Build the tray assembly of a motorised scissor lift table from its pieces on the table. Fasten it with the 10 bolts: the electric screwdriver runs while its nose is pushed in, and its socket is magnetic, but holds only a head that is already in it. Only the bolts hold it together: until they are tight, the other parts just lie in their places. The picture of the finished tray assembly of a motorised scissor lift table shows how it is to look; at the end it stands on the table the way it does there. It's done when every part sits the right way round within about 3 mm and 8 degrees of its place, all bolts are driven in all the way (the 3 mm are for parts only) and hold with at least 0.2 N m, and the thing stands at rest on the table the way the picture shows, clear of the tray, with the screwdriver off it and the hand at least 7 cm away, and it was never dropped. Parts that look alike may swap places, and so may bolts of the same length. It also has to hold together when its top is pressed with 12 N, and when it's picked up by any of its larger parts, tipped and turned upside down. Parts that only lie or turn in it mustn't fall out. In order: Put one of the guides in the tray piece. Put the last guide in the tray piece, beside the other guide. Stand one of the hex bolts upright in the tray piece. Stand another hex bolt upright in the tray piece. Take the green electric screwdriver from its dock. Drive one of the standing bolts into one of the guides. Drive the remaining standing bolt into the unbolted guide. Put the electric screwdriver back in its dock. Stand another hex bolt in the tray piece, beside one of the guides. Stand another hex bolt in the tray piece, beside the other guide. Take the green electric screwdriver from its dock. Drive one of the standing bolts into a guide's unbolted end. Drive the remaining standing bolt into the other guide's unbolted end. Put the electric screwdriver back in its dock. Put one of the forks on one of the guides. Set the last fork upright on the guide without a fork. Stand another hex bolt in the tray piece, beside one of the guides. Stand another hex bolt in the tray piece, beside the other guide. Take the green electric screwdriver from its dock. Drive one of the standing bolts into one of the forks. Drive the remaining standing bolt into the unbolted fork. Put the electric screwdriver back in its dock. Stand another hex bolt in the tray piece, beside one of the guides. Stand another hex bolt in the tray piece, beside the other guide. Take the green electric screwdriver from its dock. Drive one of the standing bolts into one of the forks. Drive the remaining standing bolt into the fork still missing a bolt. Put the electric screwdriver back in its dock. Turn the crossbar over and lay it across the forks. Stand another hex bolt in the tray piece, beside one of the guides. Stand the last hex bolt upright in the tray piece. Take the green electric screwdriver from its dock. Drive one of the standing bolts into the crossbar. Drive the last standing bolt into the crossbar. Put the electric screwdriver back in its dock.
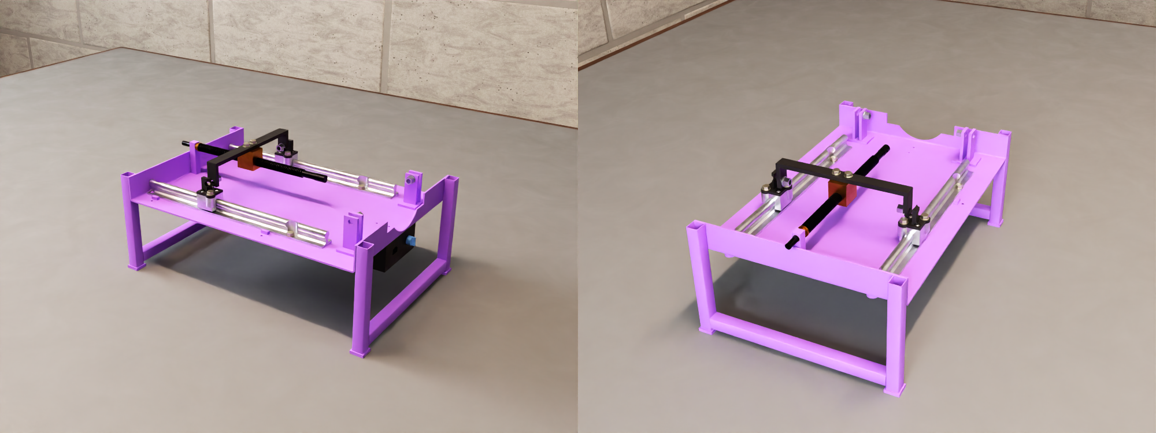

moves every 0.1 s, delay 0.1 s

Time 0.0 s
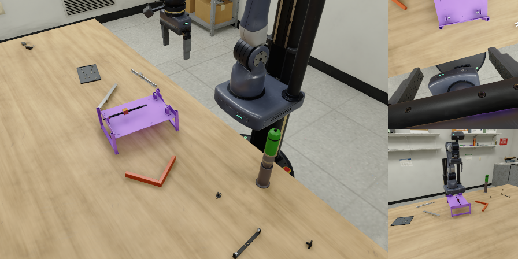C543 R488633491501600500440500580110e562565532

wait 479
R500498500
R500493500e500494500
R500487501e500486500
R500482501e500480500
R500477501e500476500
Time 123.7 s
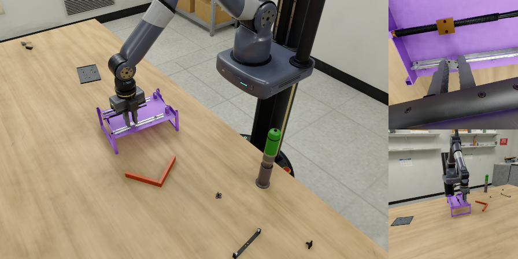C543 R447689463500600501579500561018e495567491

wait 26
R500500500
R500501500499500500500
R501499501500500500500
R500498501500500500500
hold
hold
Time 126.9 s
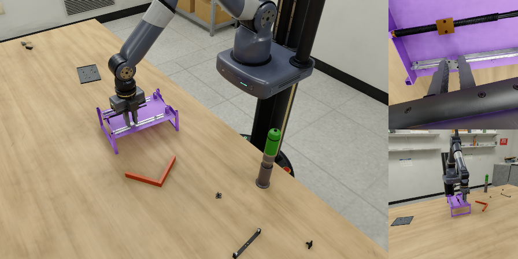C543 R447689463500600500579500561018e495567491

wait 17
R501499501
hold
hold
hold
R501500501
R501501501
R501501501
R501499501
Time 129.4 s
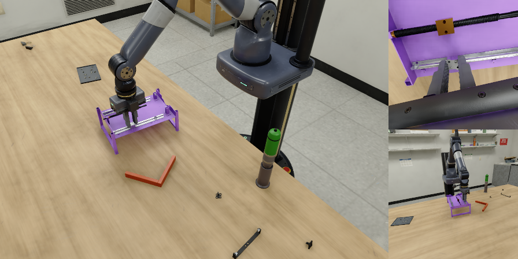C543 R447690463500600500579500561018e495567491

hold
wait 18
R501499501500500500515
R501499501500500500509
hold
hold
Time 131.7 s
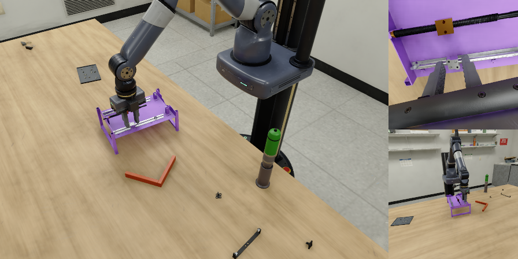C543 R448690463500600500579500561027e495567491

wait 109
R501498501
R501495501
R500492501
R500487501
R501482501
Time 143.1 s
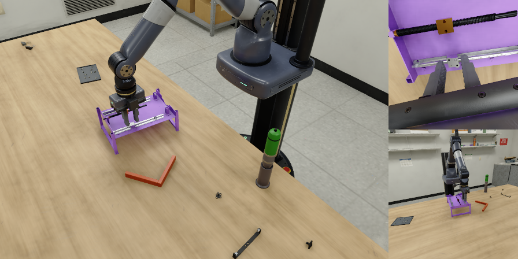C543 R447687463500600500579500561027e496565492

R501479500
R501478500
R501482501
R501488501
R501493501
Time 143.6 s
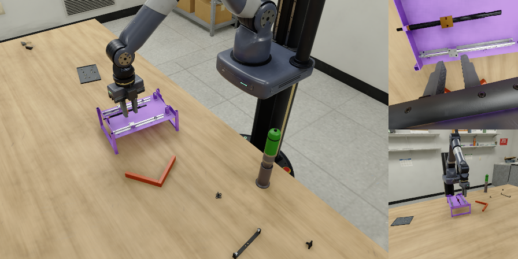C543 R448677463500600500579500561027e499559494

hold
R500499500
hold
hold
B500498500
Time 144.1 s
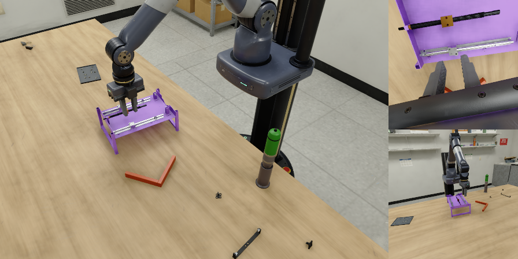C543 R448676463500600500579500561027e500559494

B500490500
B500476500
B500463501
B499453501
B499445501
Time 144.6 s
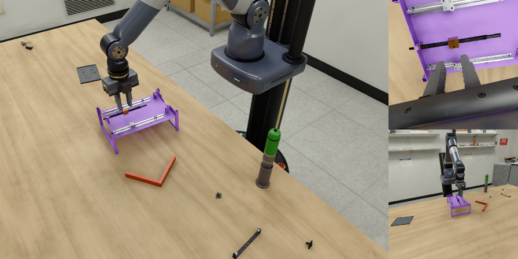C543 R439676475500600500579500561027e491559506

B499440501
B500440500
B500444500
B500450501
B499458501
